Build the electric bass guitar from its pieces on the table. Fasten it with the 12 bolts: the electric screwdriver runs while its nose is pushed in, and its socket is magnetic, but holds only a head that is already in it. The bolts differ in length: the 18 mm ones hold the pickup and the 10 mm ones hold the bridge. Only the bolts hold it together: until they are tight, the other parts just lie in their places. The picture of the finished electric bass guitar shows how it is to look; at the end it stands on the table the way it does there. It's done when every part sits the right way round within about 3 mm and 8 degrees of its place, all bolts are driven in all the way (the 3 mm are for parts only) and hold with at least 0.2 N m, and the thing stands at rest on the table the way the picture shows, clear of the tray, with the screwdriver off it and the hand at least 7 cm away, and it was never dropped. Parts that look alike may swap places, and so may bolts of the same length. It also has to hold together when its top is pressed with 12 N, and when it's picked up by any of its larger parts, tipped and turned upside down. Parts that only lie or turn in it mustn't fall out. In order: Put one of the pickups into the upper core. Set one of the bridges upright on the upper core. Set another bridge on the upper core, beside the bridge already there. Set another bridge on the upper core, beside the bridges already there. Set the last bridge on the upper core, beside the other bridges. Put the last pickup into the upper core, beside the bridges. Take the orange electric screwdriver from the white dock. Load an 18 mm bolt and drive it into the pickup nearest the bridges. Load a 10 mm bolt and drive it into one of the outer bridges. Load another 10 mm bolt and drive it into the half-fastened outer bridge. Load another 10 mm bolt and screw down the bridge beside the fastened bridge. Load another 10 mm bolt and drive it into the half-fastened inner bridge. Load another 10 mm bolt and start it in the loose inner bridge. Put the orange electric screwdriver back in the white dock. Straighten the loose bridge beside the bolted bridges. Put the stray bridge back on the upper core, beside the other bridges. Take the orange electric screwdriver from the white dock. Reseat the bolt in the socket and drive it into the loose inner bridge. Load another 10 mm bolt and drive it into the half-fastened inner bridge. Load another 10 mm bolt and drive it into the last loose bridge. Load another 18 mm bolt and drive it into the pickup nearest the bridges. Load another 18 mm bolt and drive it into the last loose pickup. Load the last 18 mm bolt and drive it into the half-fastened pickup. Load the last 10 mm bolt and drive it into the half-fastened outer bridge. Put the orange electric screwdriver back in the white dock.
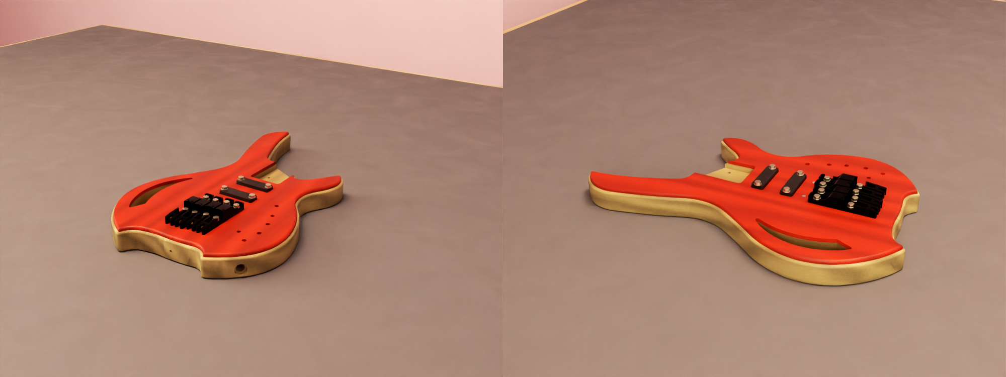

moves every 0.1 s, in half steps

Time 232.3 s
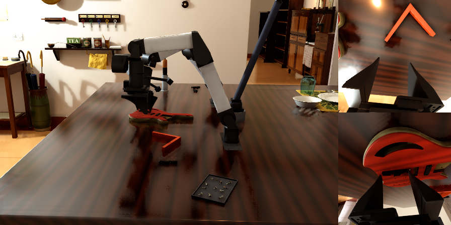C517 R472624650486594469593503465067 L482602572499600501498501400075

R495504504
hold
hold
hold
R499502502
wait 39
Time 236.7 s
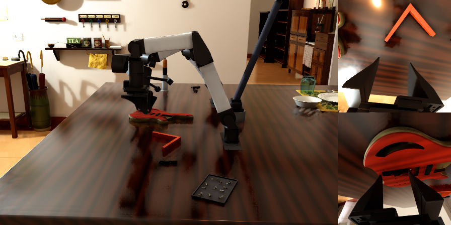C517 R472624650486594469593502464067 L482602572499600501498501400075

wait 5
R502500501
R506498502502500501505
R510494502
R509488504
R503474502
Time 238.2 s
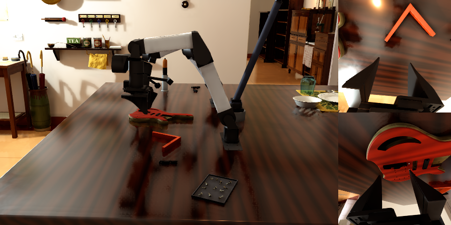C517 R472619649484594469594504465072 L482602572499600501498501400075

hold
hold
hold
hold
hold
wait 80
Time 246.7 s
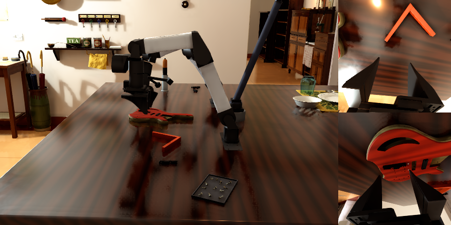C517 R472619650486594469594503465072 L482602572499600501498501400075

R503502514504502498503
R500502534508506498500
R500502566515510496500
R501502600522516493500
R502500628526520491500
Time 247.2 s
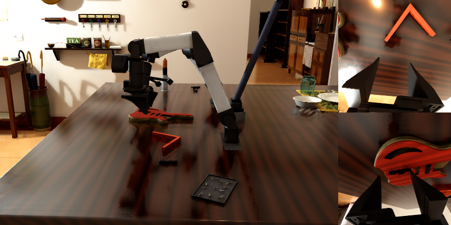C517 R472619658486596475591503460075 L482602572499600501498501400075

R507502648528522488500
R511504656529524486500
R512504659529524483500
R511502656527524482500
R509500655528522481500
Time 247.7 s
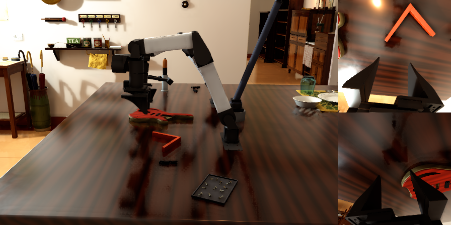C517 R472621686492599492583502445075 L482602572499600501498501400075

R512498654526522479500
R515500654526520477500
R518500653525520474500
R522500651524520473500
R523500645521520473500
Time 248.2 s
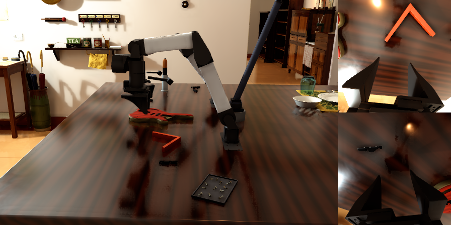C517 R472621714503600505573501432075 L482602572499600501498501400075

R522504637517518475500
R518512615514516480500
R511524586510510485500
R508530555507506490500
R504530529
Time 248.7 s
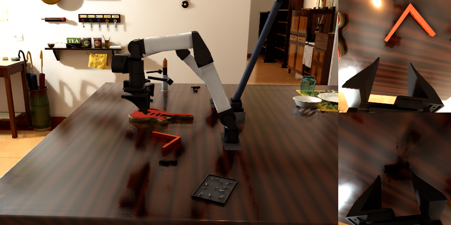C517 R475624732514598511565499424075 L482602572499600501498501400075

R500524514
hold
hold
hold
hold
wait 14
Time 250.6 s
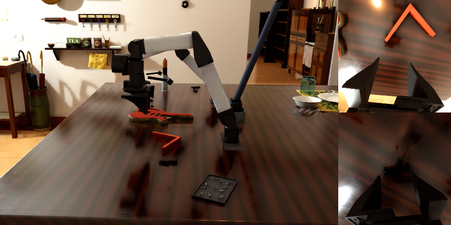C517 R475626733515598511565499424075 L482602572499600501498501400075

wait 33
R498504503
R496506502
R494510501
R494518498
R497522498
R498524499
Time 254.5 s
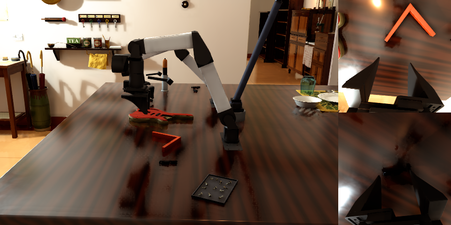C517 R474628733515598511565499424075 L482602572499600501498501400075

R498524499
R497522501
R496518502
hold
hold
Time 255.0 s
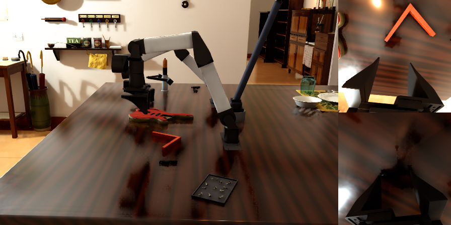C517 R475631733515598511566499425075 L482602572499600501498501400075

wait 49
R499502502
R499500504
R501498506501500498500
R501498506501500498496
R501498506
R502498504501498498496
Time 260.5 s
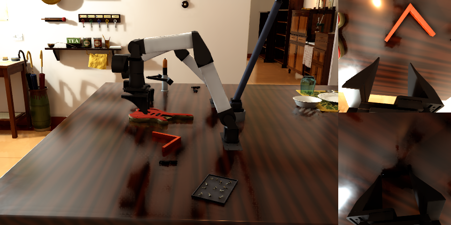C517 R474631733515598511565499424071 L482602572499600501498501400075

hold
R502500504501498498496
hold
R502500504501498498496
hold
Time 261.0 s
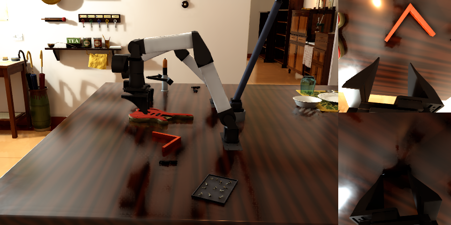C517 R475631733515598512565499424063 L482602572499600501498501400075

hold
R502494504
R502488504
R492482497495504507506
R481478489490510518500
R462470481482518541500
R443462473473526564500
